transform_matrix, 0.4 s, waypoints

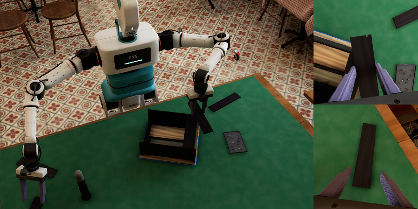R 564 -658 804, 40 -24 -88, -51 -86 0, 79. L 444 258 931, -2 2 -100, 6 100 2, 52. Base. Camera 1451 -347 2160, -66 24 -71, 36 93 -2
right matrix: 0.762 -0.508 0.401 0.564 -0.447 -0.861 -0.241 -0.658 0.468 0.005 -0.884 0.804; gripper: 0.079
left matrix: -0.998 0.063 -0.019 0.444 0.063 0.998 0.021 0.258 0.021 0.020 -1.000 0.931; gripper: 0.052
base: 0.000 0.000 0.000

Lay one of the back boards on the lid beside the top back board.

right matrix: 0.768 -0.506 0.393 0.564 -0.447 -0.863 -0.236 -0.658 0.458 0.005 -0.889 0.803
left matrix: -0.913 0.407 -0.022 0.440 0.407 0.913 0.019 0.164 0.028 0.008 -1.000 0.932; gripper: 0.042
